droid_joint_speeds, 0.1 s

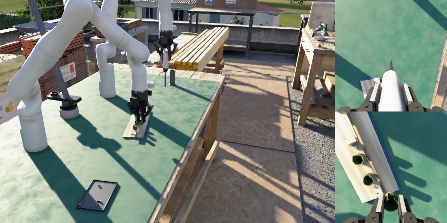R joints 7 42 -39 99 33 51 23, 461 -91 97, 1 0 -100, 99 -14 1, 19. L joints 26 13 29 97 -6 72 -91, 449 311 291, 0 0 -100, 100 9 0, 32. Camera 958 -1223 702, -28 86 -42, 95 31 1

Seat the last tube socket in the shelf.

[-0.28, 0.00, -0.36, 0.29, 0.27, -0.08, 0.55, 1.00, 0.00, 0.00, 0.00, 0.00, 0.00, 0.00, 0.00, 1.00]
